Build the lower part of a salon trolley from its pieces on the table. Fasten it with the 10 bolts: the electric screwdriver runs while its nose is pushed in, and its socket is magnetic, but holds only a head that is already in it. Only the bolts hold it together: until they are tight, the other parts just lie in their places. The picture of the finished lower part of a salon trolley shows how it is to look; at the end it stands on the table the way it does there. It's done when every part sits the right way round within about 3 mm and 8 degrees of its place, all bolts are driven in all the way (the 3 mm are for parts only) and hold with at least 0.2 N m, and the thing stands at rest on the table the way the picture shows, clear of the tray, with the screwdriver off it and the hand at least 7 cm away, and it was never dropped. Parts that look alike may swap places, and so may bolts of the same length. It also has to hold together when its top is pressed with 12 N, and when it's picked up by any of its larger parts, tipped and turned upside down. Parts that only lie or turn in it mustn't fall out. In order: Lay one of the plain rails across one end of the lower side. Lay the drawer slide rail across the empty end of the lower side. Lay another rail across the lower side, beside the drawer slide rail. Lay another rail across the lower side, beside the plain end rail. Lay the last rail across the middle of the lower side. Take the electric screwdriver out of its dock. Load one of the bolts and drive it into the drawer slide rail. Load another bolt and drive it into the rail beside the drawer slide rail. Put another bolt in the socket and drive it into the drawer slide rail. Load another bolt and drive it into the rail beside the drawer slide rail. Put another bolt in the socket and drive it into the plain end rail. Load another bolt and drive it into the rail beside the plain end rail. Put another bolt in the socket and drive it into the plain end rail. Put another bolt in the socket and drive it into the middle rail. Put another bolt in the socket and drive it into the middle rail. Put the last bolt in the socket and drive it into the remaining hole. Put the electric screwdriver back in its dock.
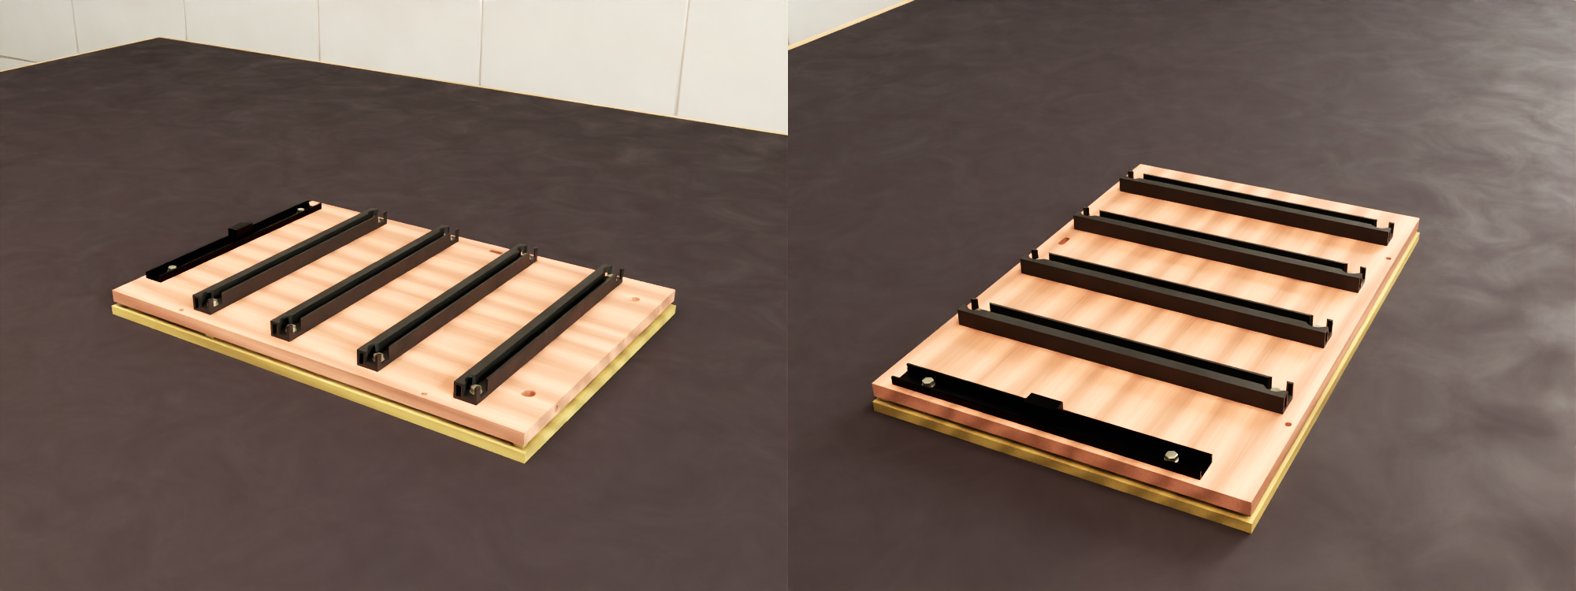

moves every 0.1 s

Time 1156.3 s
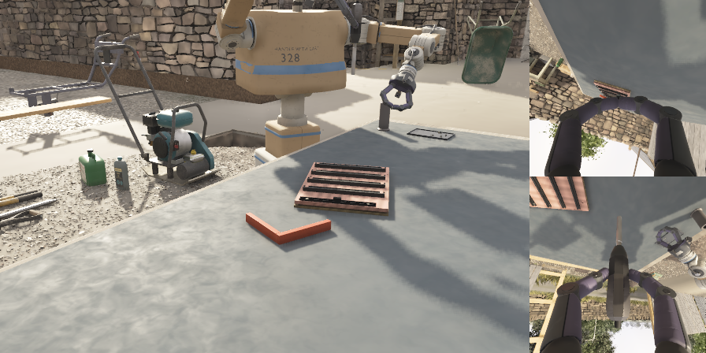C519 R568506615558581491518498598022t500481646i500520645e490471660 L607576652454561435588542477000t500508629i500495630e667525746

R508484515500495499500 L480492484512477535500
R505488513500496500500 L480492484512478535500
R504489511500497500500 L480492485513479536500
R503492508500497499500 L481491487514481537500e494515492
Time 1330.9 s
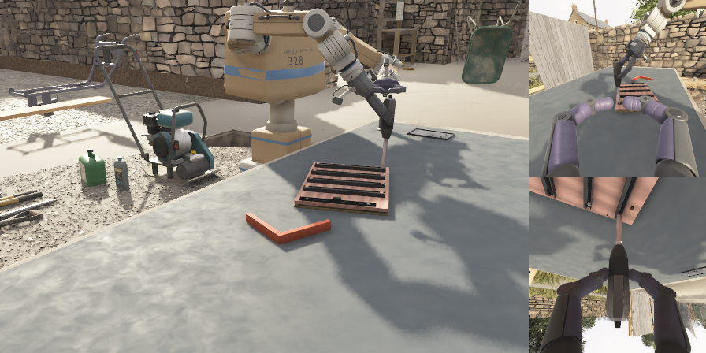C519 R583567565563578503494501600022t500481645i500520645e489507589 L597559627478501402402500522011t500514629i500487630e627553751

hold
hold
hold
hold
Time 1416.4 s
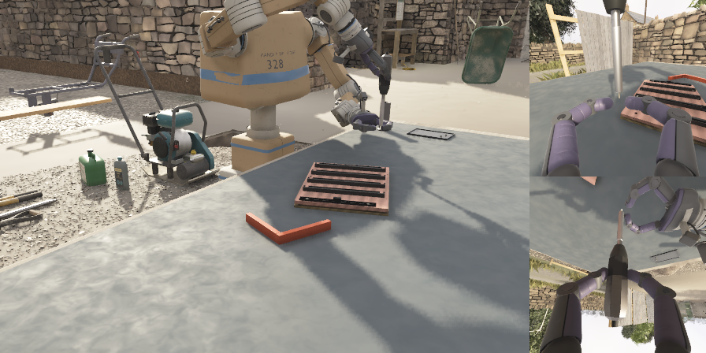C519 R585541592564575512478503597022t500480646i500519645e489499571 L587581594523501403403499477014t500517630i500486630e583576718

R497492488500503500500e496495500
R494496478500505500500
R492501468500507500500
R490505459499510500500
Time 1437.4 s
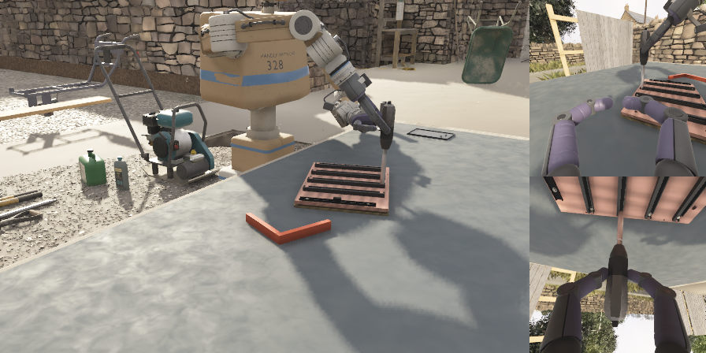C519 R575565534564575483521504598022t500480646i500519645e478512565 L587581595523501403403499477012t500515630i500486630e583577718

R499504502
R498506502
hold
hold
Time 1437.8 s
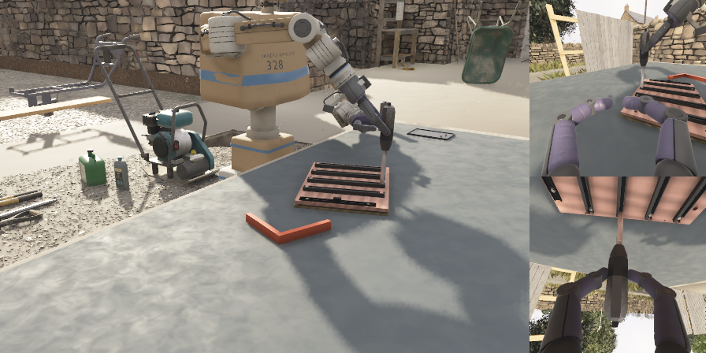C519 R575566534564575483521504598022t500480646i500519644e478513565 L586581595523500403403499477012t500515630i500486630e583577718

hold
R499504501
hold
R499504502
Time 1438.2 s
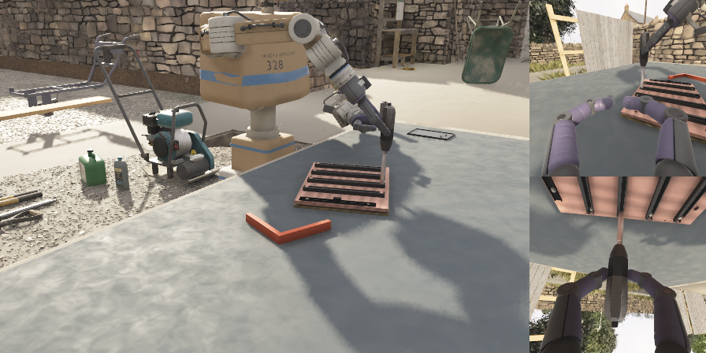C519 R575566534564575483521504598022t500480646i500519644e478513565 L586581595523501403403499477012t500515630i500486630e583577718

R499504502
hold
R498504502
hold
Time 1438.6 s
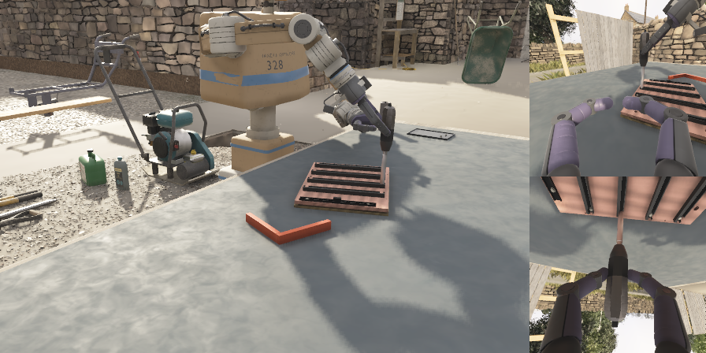C519 R575567534564575483521504598022t500480646i500519644e478513565 L587581595523500403403499477012t500515630i500486630e583577718

R499504502
R499505502
hold
hold
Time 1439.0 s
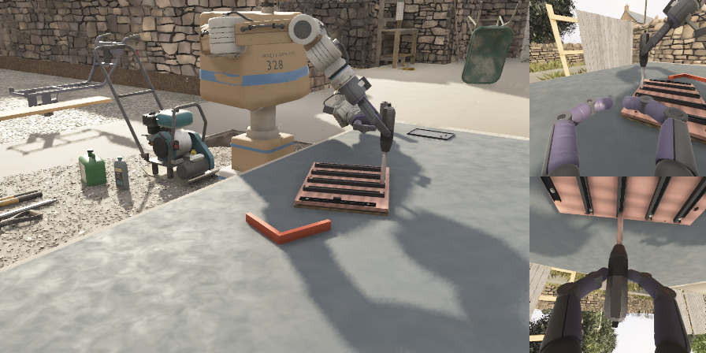C519 R575567534564575483521504598022t500480646i500519644e478513565 L586581595523500403403499477012t500515630i500486630e583577718

hold
hold
hold
hold
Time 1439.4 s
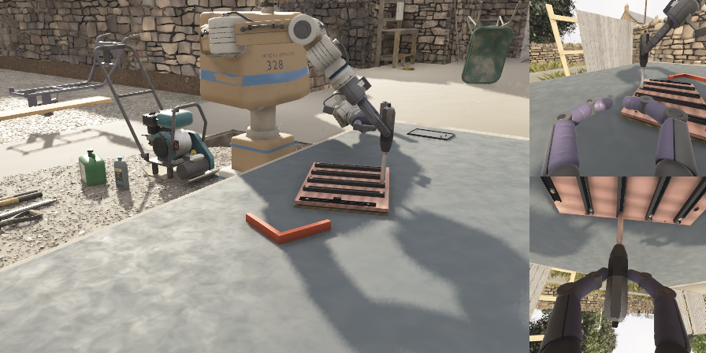C519 R575567534564575483521504598022t500480646i500519644e478513565 L586581595523501403403499477012t500515630i500486630e583577718

hold
R499504502t500533482
hold
hold
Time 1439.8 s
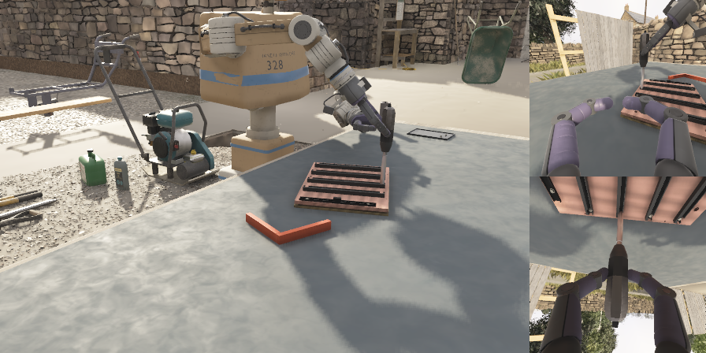C519 R575567534564575483521504598022t500480646i500519644e478513565 L586581595523500403403499477012t500515630i500486630e583577718

R498504501t500533483
hold
R499505502
R499504502
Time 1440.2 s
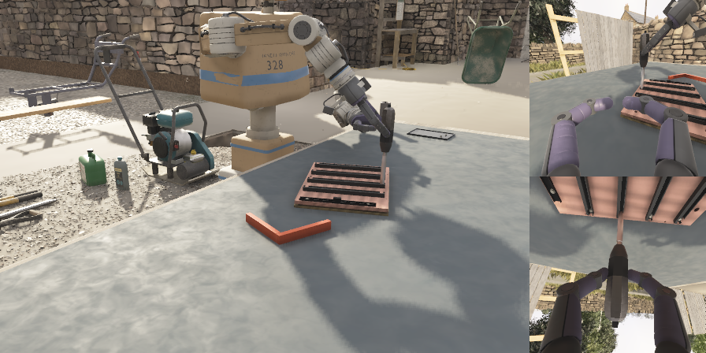C519 R575567534564575483521504598022t500480646i500519644e478513565 L586581595523500403403499477012t500515630i500486630e583577718

R499504502
hold
hold
hold
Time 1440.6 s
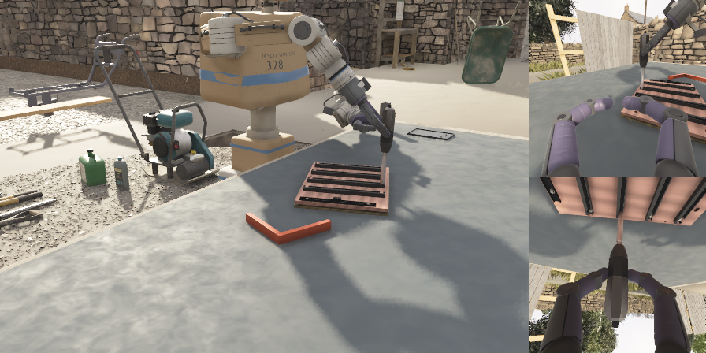C519 R575567534564575483521504598022t500480646i500519644e478513565 L586581595523501403403499477012t500515630i500486630e583577718

hold
R499505502
hold
R498504502t500534482i500458474
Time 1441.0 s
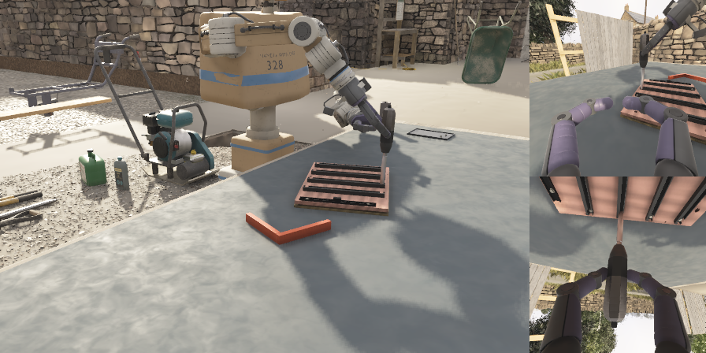C519 R575568534564575483521504598022t500480646i500519644e478513565 L586581595523500403403499477012t500515630i500486630e583577718

hold
hold
Ri500457473
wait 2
Re511538502
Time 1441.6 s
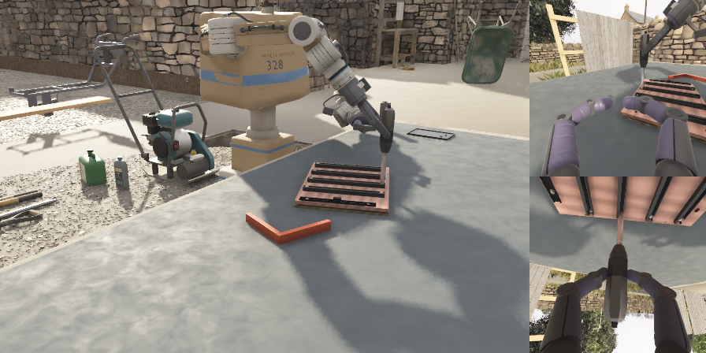C519 R575568534564575483521504598022t500480646i500519644e477513565 L587581595523500403403499477012t500515630i500486630e583577718

hold
R496507501
hold
Ri500458475
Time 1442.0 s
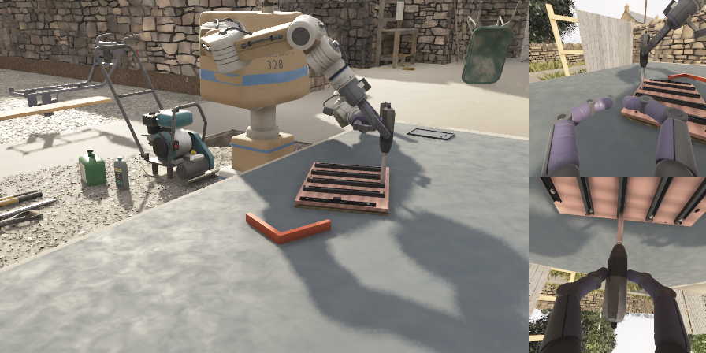C519 R575568534564575483521504598022t500479646i500518644e479522565 L586581595523501403403499477012t500515630i500486630e583577718

R499502503501502501500
R499500503501504500500
R498498503500505500500i500457473
R498497503500506501500
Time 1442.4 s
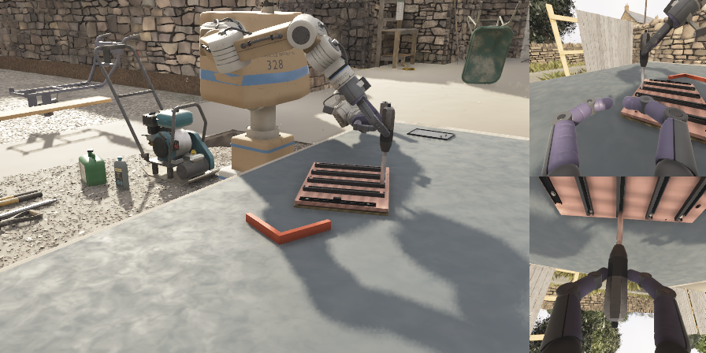C519 R574567534564574481525503597022t500480646i500519644e479523565 L587581595523501403403499477012t500515630i500486630e583577718

R499496503
R500497502500499501500
R500494502500497500500t500534482
R499489503
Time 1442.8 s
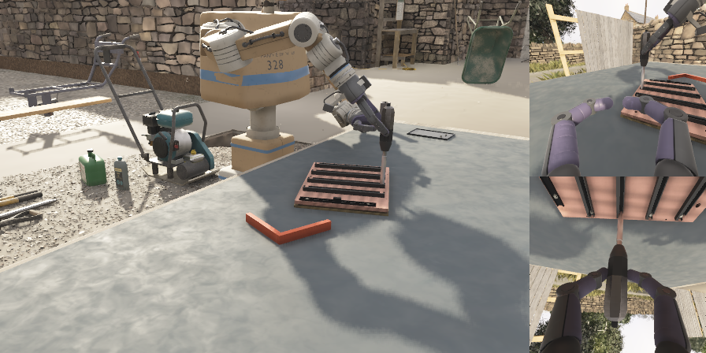C519 R574566534563575480526503596022t500480646i500519644e480522565 L587581595523501403403499477012t500515630i500486630e583577718

R499487502
hold
R500497502
hold
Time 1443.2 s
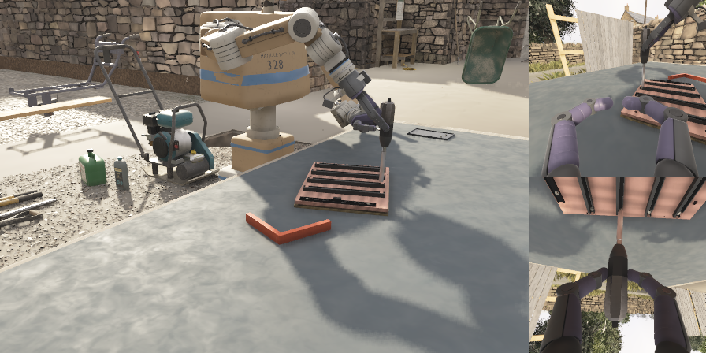C519 R574564535563575481526503597022t500480646i500519644e480521565 L587581595523501403403499477012t500515630i500486630e583577718

hold
hold
hold
hold
hold
hold
hold
hold
hold
hold
hold
hold
hold
hold
hold
hold
hold
hold
hold
hold
hold
hold
hold
hold
hold
hold
hold
hold
hold
hold
hold
hold
hold
hold
hold
hold
hold
hold
Ri500457473
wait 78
Lt500499500i500501500
R499493502 L499498506i500502499
R499488502 L498498513t500497499i500506498
R498480507500499500500 L500497524t500499500i500500501
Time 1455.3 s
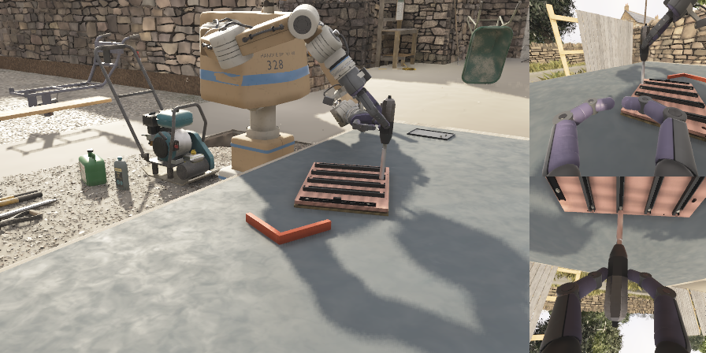C519 R574561535563575481526503597022t500480646i500519644e480520565 L586581598523501403403499477007t500513629i500489629e584577720

R497474514500497500500 L504495535i500499501
R496473525500493500500 L510492543t500501501e518499538
R494477536500489500500e492489499 L517491547
R493480544500486499500e488489498 L522490548
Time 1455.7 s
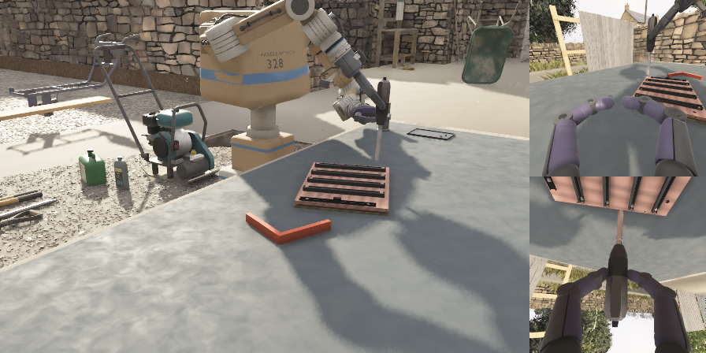C519 R573551546565575488514504599022t500480646i500519644e478515565 L591578616523501403403499477009t500513630i500487631e590577736

R491483549501485499500i500457474e486488498 L524488547e522489545
R492486549501485500500e488488499 L525488546
R492490548501485500500 L527488547
R494487548501484499500i500456473e495491500 L529484549e517472549
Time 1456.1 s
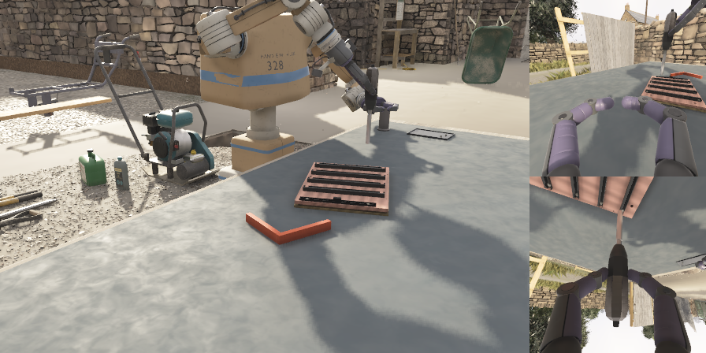C519 R570546566567574502493503600022t500480646i500519645e472511564 L602574635523501403403499477009t500513630i500487631e599572756

R492489549501484500500e495488501 L527486550
R492490549501484500500 L527487551
R493492548501485500500 L526488551
R495491542501487499500 L523488545
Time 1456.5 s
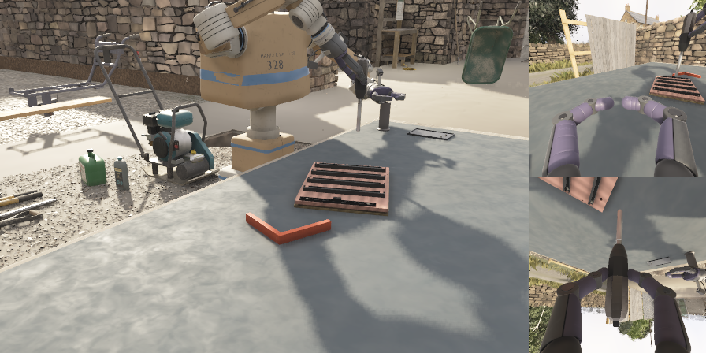C519 R567543586565574517472503596022t500480646i500519645e471508564 L613569656523501403403499477009t500513630i500487631e603558777

R493492538501488500500 L520488540
R493493530501490500500 L514490530
R495495521500494500500 L510494519
R497497511500497500500 L505497510
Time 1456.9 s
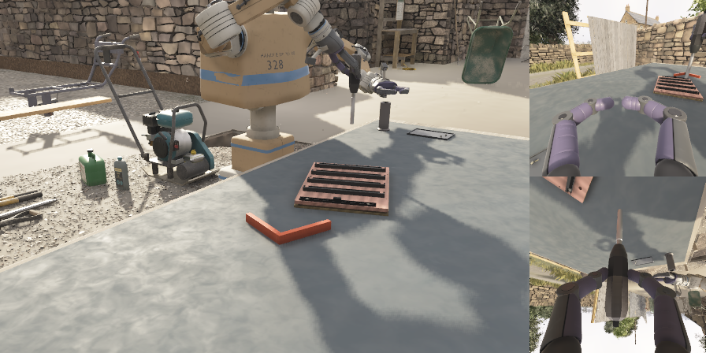C519 R565541597563574524462503593022t500480646i500519645e472507565 L619566667523501403403499477009t500513630i500487631e602547788

L502498504
hold
hold
hold
hold
hold
hold
hold
hold
hold
hold
hold
hold
hold
hold
hold
hold
hold
hold
hold
hold
Ri500456472
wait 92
Rt500533483
hold
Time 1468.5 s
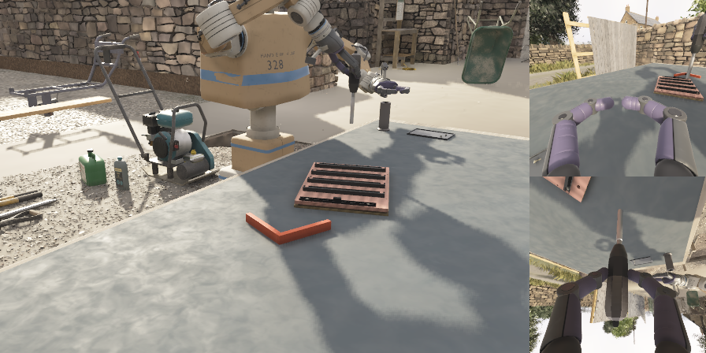C519 R565541598563574525461503592022t500480646i500519645e472507565 L619566668523500403403499477009t500513630i500487631e602546789

hold
L499496501
L500491501
L501486503502500498500
Ri500456471 L505483512507500493500
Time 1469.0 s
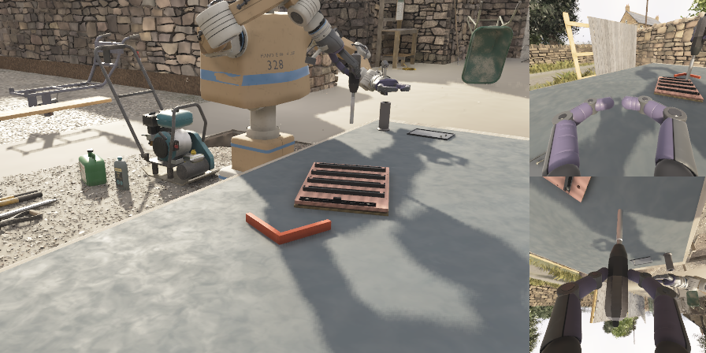C519 R565541598563574525461503592022t500480646i500519645e472507565 L620563668523501403403500477009t500513630i500487631e602544790

L509484521513501486500
L513490527521504477500
L515496531527507471500
L515501532530510469500
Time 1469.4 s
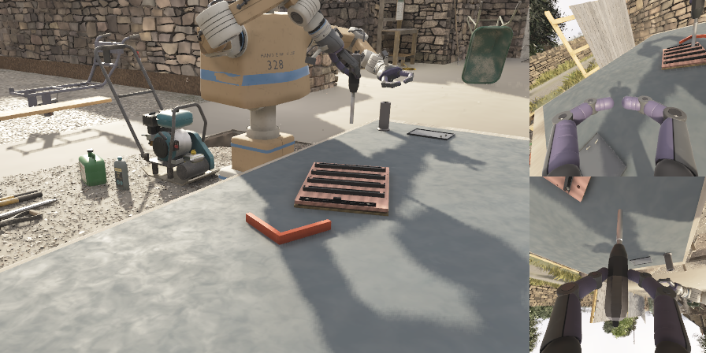C519 R565541598563574525461503592022t500480646i500519645e472507565 L625560679522522405407535487010t500513630i500487631e599527799

L514504532531513469500
L515506531531516470500
L516508531531519471500
L516509530531522473500
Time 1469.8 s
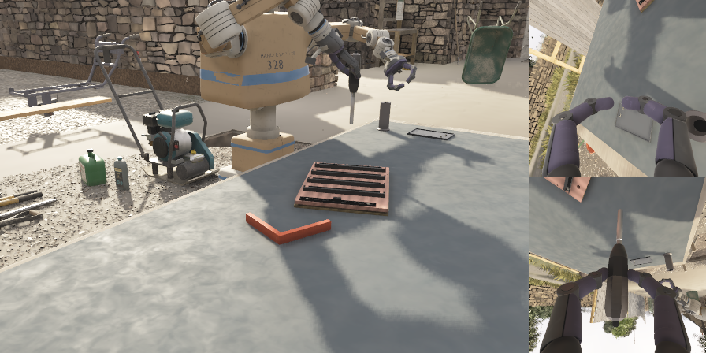C519 R565541598563574525461503592022t500480646i500519645e472507565 L632563692519553417434569529010t500513630i500487631e596519802

L515509529530525475500
L514510530529528477500e520508480
L513511530528530479500
L513510529528532482500e526505468
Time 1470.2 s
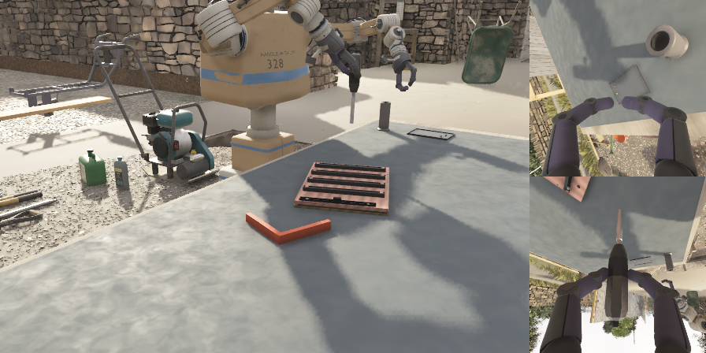C519 R565541598563574524461503592022t500480646i500519645e472506565 L638568704514575435472566570010t500513630i500487631e602521796

R498499501 L512510527528533485500e526498466
L509508521523529489500e520484472
L507507517519525492500
L507506516517523493500
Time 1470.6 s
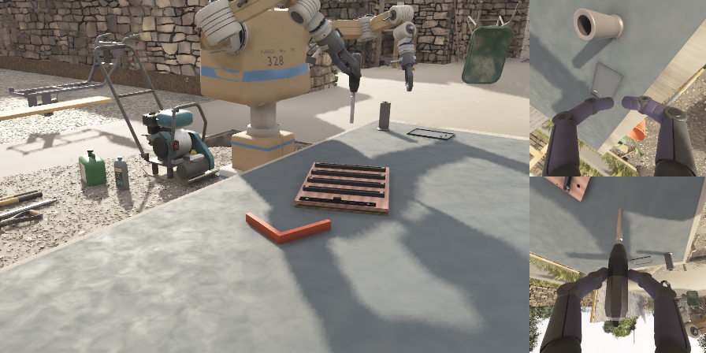C519 R565541598563574525461503592022t500480646i500519645e472505565 L643573716506592462524536590010t500513630i500487631e610516786

L509509520519527494500
L511509525521534496500
L515510529523539498500
L517510529523539500500
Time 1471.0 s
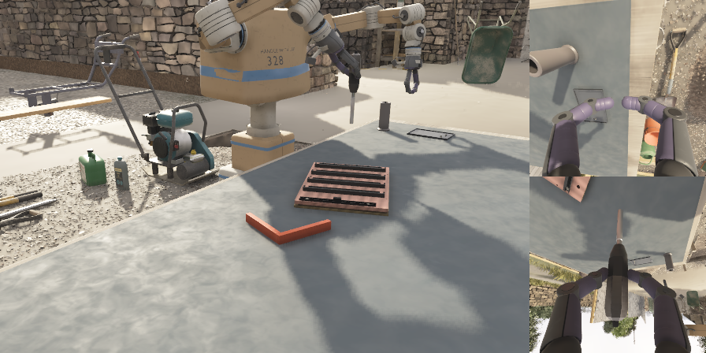C519 R565541598563574524461503592022t500480646i500519645e472505565 L647578727499599488566509575010t500513630i500487631e614503776

L516510527521537503500e509477449
L513509524518532505500
L508505518513524504500
L503503509509516503500
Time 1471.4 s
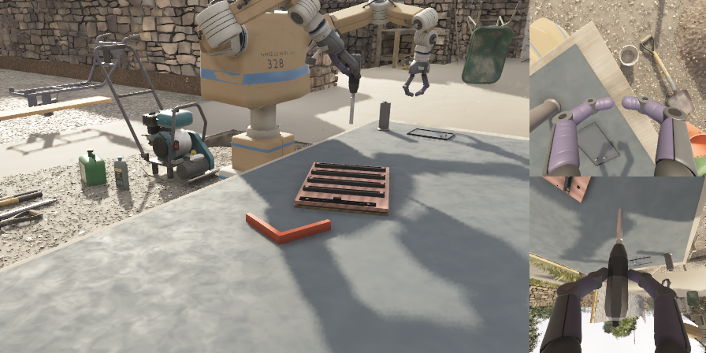C519 R565541598563574525461502592022t500480646i500519645e472506565 L653582738494599514592500539010t500513630i500487631e617497759

L501503504505508502500
L500501501502503500500
hold
hold
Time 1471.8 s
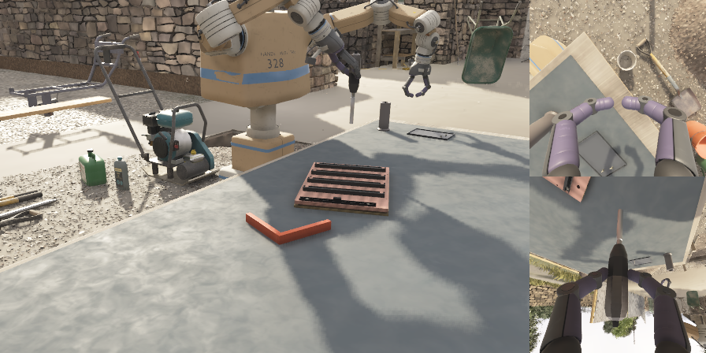C519 R565541598563574525461503592022t500480646i500519645e472506565 L654583740494598519595500531010t500513630i500487631e617498756

hold
hold
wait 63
B500501496
B498503485
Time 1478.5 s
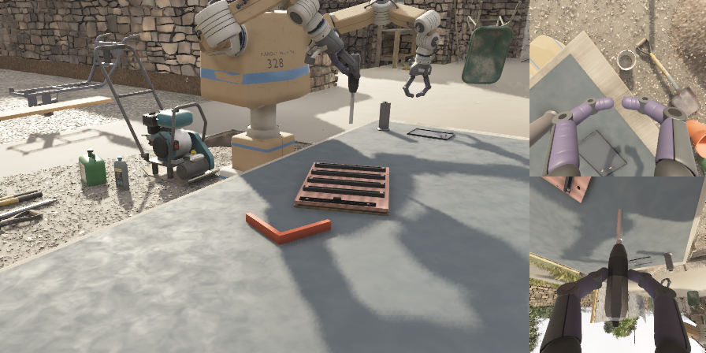C519 R564541598563574524462503592022t500480646i500519645e472506565 L654583739494598519595500531010t500513630i500487631e618498756

B497505471
B495508457
B494510445
L498498501 B493512434
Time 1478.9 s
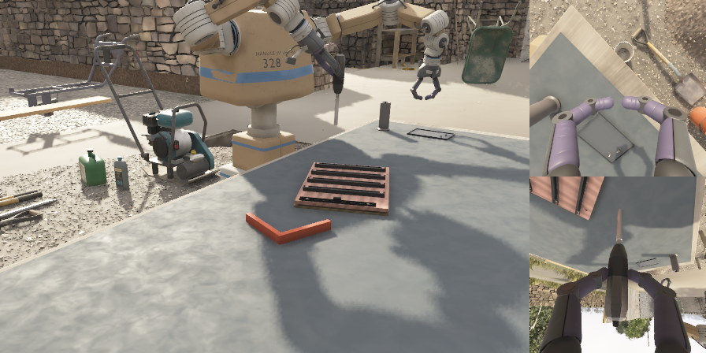C519 R550541594566574515475503597022t500480646i500519645e457506573 L659583721497598520598500517010t500513630i500487631e624498745

B493513428
B493514424
B493514424
B493514429
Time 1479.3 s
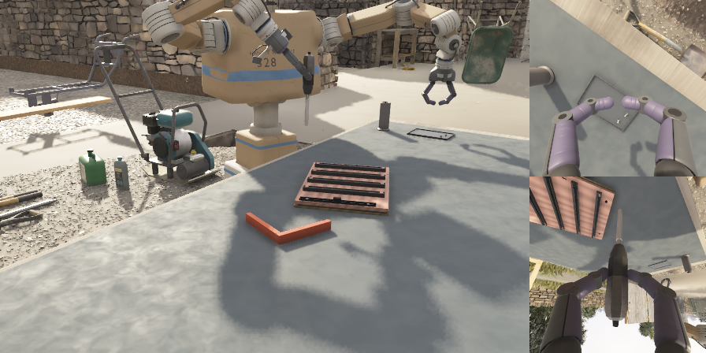C519 R528541592568574501496503600022t500480646i500519645e433506591 L662583692501598520600500496010t500513630i500487631e633498723

B493512436
B494510444
B495508456
B497506470
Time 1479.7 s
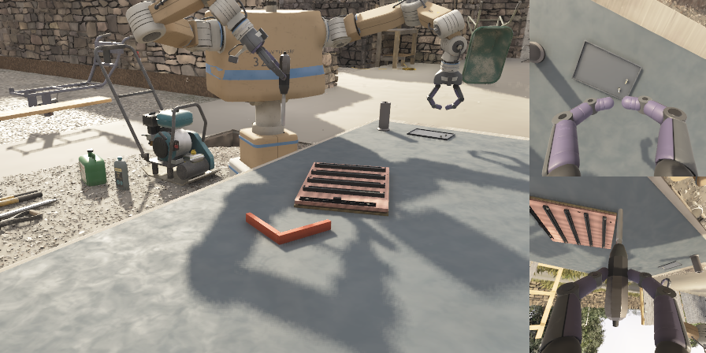C519 R513541593567574490511503599022t500480646i500519645e417506608 L660583673504598520598500481010t500513630i500487631e636498706

B498503485
hold
hold
hold
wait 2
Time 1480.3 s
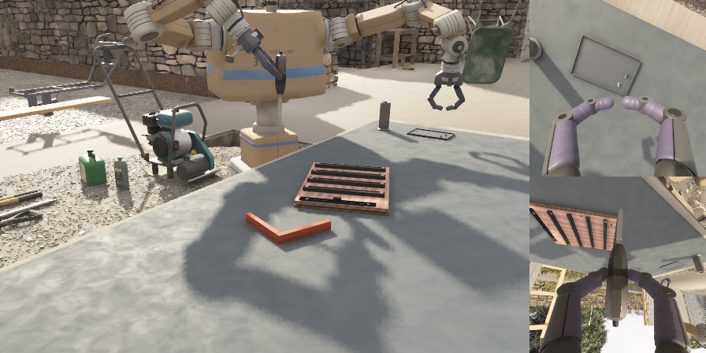C519 R512541593567574489513502599022t500480646i500519645e415506611 L660583671505598520598500479010t500513630i500487631e637498703

hold
hold
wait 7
L499494500
L499487498
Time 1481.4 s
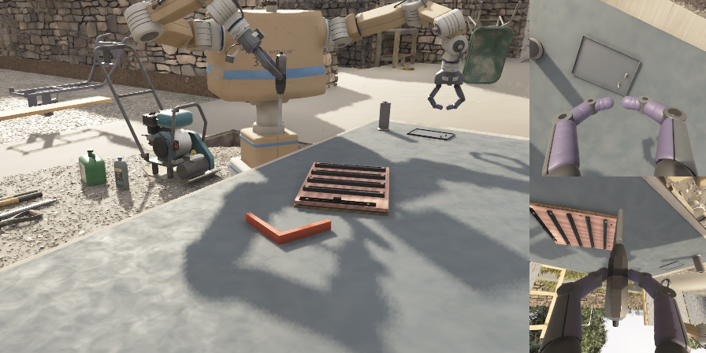C519 R512541593567574489513503599022t500480646i500519645e415506611 L660582671505598520598500479010t500513630i500487631e637497703

L499495498
L500514501500499500500
L501532505500498500500e503516495
L500541506500498500500
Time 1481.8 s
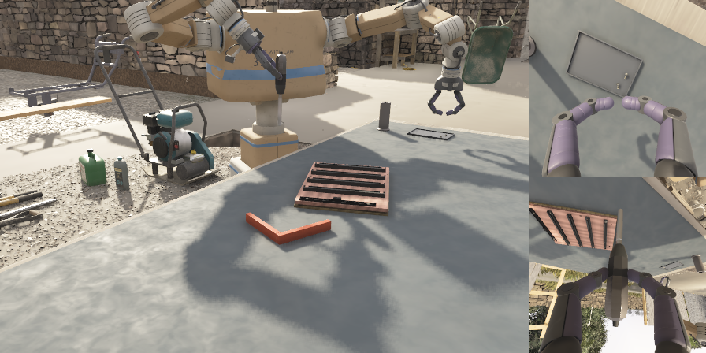C519 R512541593567574489513503599022t500480646i500519645e415506611 L660590671504598520598500481010t500513630i500487631e637500702

L500537505500498500500
L500526502
L499513501
L499504501
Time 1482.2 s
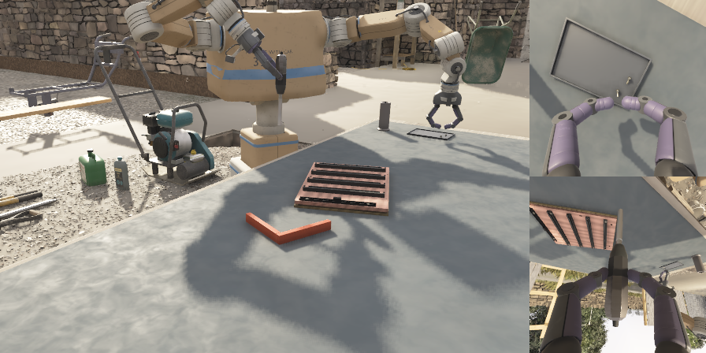C519 R512541593567574489513503599022t500480646i500519645e415506611 L660600672504598521598500483010t500513630i500487631e638506701

L499499501
hold
hold
hold
hold
hold
hold
hold
hold
hold
hold
hold
hold
hold
hold
hold
hold
hold
Rt500532483
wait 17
Ri500455470 L499499501
L499501501500501500500
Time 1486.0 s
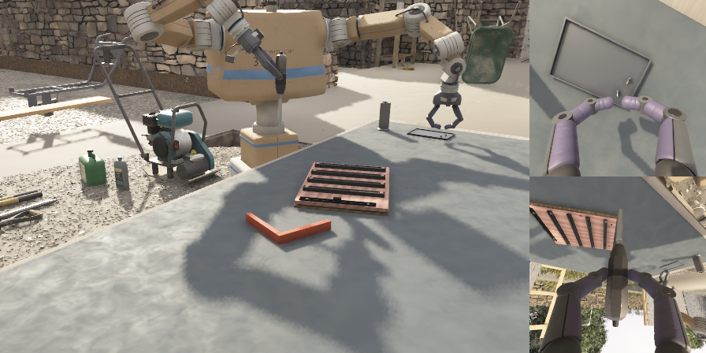C519 R512541593567574489513503599022t500480646i500519645e415506611 L660600672504598520598500482010t500513630i500487631e638506701

L499505501
L499509501500502500500
L499513501499502500500
L499513502499502500500
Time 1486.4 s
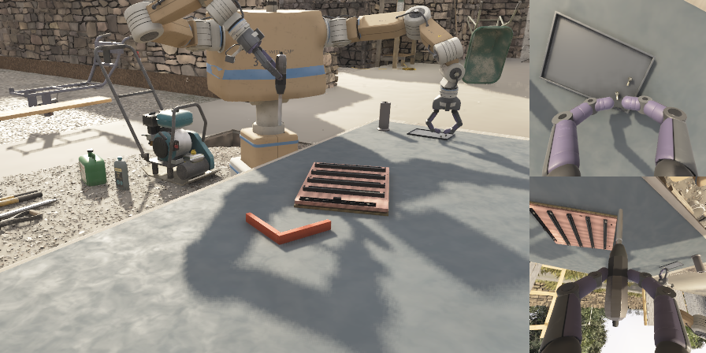C519 R512541593567574489513503599022t500480646i500519645e415506611 L661605672504598520598500480010t500513630i500487631e638509700

L498510502
L498506502
L498503501
L499501501
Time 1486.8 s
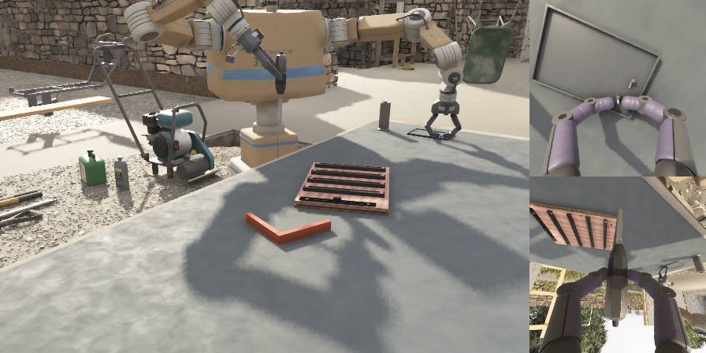C519 R512541593567574489513503599022t500480646i500519645e415506611 L660608672504598520598500479010t500513630i500487631e638511701

hold
L499499501
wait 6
Li500499500
Lt500501501
Lt500495500i500505500
Li500505500
Li500505500
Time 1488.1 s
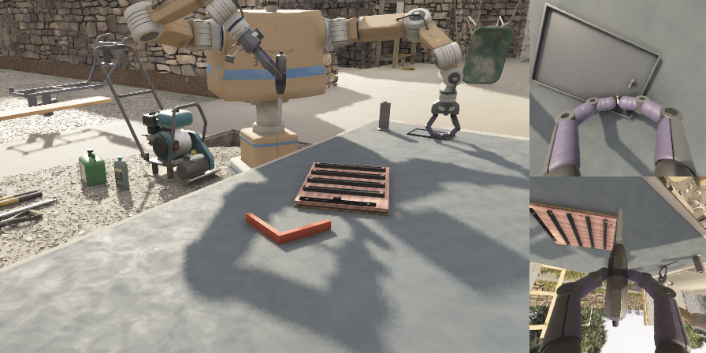C519 R512541593567574490513503599022t500480646i500519645e415506611 L660608672504598519598500479002t500509630i500491630e638511701

L499497501t500497500i500505500
L499498501t500497500i500505500
L499502502t500497500
Lt500499499i500503498
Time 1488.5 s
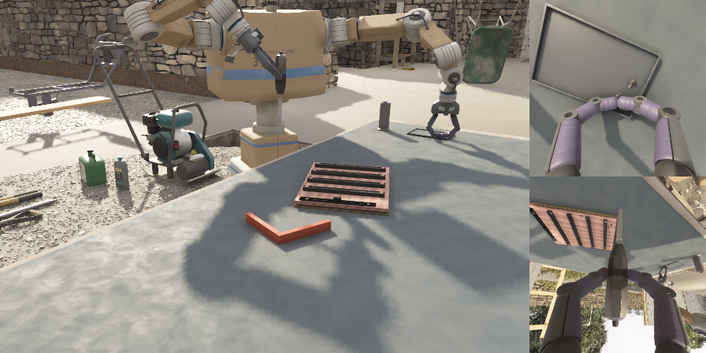C519 R512541593567574489513503599022t500480646i500519645e415506611 L660608672504598519598500479000t500507630i500494631e638511701

Lt500497498i500506497
Li500507496
Lt500496498
hold
Le501515500
Re502501499
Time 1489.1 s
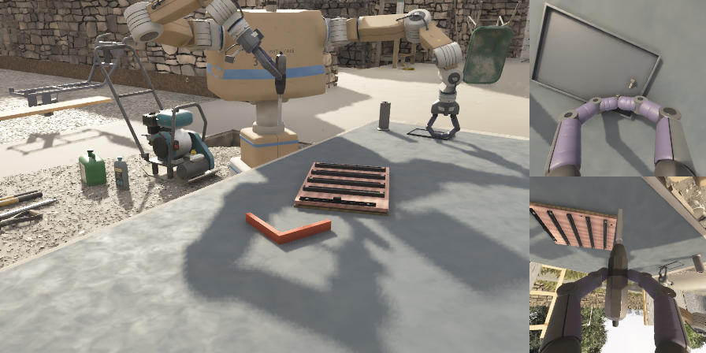C519 R512541593567574490513502599022t500480646i500519645e415506611 L660608672504598519598500479000t500507630i500494630e639513701

hold
hold
hold
hold
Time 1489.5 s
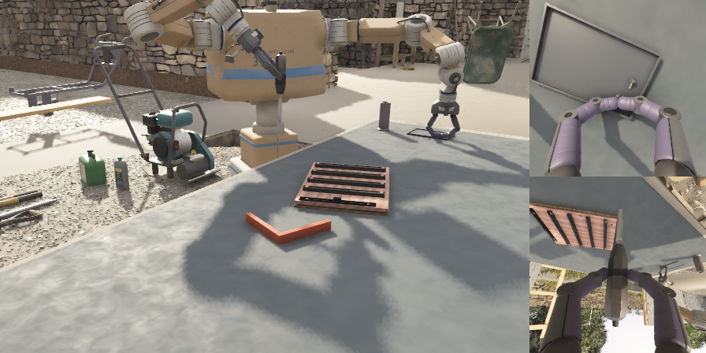C519 R512541593567574489513503599022t500480646i500519645e415506611 L660608672504598519598500479000t500507629i500494630e639515702

hold
hold
hold
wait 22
R500496501 L499500501
